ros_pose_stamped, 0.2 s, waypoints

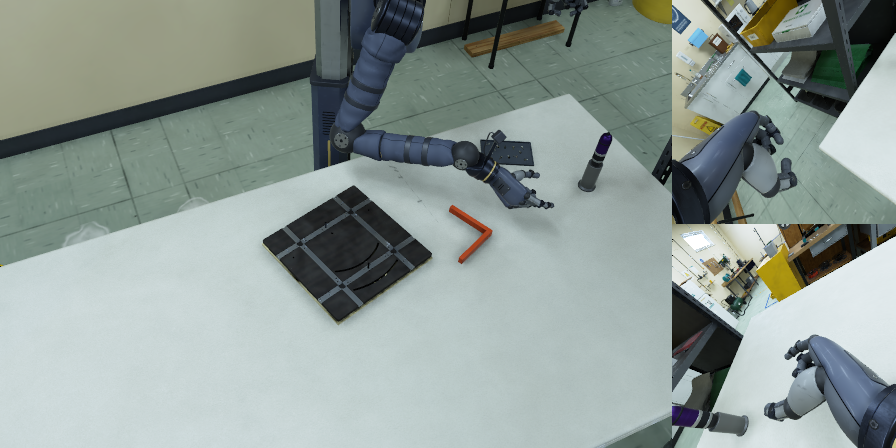R 472 -404 132, 84 40 -37, 36 -92 -17, 52, tips 15 1 124, 15 92 125, 6 44 74, -10 40 66, -21 39 59. L 540 159 275, 1 0 -100, -100 -10 -1, 12, tips 17 -27 106, 17 -67 108, 7 -43 75, -10 -40 66, -22 -39 60. Base. Camera 100 -1607 1369, -8 64 -77, 99 13 0
right_pose: {position: {x: 0.4722, y: -0.4037, z: 0.1320}, orientation: {x: -0.822, y: -0.106, z: -0.532, w: 0.172}}
right_gripper: {position: 0.0521}
right_thumb: {thumb_x: 0.0148, thumb_y: 0.0009, thumb_z: 0.1242}
right_index: {index_x: 0.0147, index_y: 0.0925, index_z: 0.1250}
right_middle: {middle_x: 0.0065, middle_y: 0.0435, middle_z: 0.0743}
right_ring: {ring_x: -0.0097, ring_y: 0.0399, ring_z: 0.0658}
right_little: {little_x: -0.0209, little_y: 0.0388, little_z: 0.0593}
left_pose: {position: {x: 0.5399, y: 0.1590, z: 0.2748}, orientation: {x: -0.741, y: 0.671, z: -0.004, w: 0.004}}
left_gripper: {position: 0.0125}
left_thumb: {thumb_x: 0.0172, thumb_y: -0.0274, thumb_z: 0.1060}
left_index: {index_x: 0.0173, index_y: -0.0665, index_z: 0.1079}
left_middle: {middle_x: 0.0067, middle_y: -0.0431, middle_z: 0.0745}
left_ring: {ring_x: -0.0098, ring_y: -0.0402, ring_z: 0.0662}
left_little: {little_x: -0.0215, little_y: -0.0390, little_z: 0.0600}
base: {forward: 0.0000, left: 0.0000, turn_left: 0.000}

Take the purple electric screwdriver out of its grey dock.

right_pose: {position: {x: 0.5149, y: -0.3824, z: 0.1477}, orientation: {x: -0.778, y: -0.143, z: -0.585, w: 0.180}}
right_gripper: {position: 0.0523}
right_thumb: {thumb_x: 0.0157, thumb_y: 0.0012, thumb_z: 0.1243}
right_index: {index_x: 0.0148, index_y: 0.0932, index_z: 0.1251}
right_middle: {middle_x: 0.0065, middle_y: 0.0436, middle_z: 0.0744}
right_ring: {ring_x: -0.0097, ring_y: 0.0400, ring_z: 0.0658}
right_little: {little_x: -0.0216, little_y: 0.0387, little_z: 0.0593}
left_pose: {position: {x: 0.5402, y: 0.1589, z: 0.2746}, orientation: {x: -0.741, y: 0.671, z: -0.004, w: 0.003}}
left_gripper: {position: 0.0126}
left_thumb: {thumb_x: 0.0172, thumb_y: -0.0272, thumb_z: 0.1061}
left_index: {index_x: 0.0174, index_y: -0.0667, index_z: 0.1074}
left_middle: {middle_x: 0.0067, middle_y: -0.0432, middle_z: 0.0746}
left_ring: {ring_x: -0.0099, ring_y: -0.0402, ring_z: 0.0663}
left_little: {little_x: -0.0214, little_y: -0.0390, little_z: 0.0600}
